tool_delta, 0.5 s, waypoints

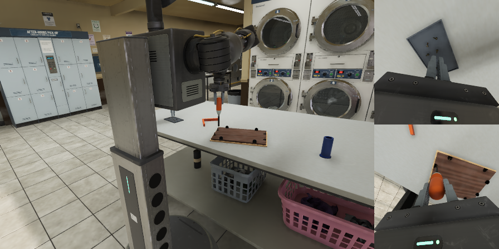R 187 287 1237, -1 100 1, 99 1 15, 34. L -137 444 1559, 0 100 1, -100 0 -3, 5. Base. Camera 492, -2 32 95, 100 5 0

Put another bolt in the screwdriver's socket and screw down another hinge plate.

R501502515500500500490 L500500519500500500502 B500500500
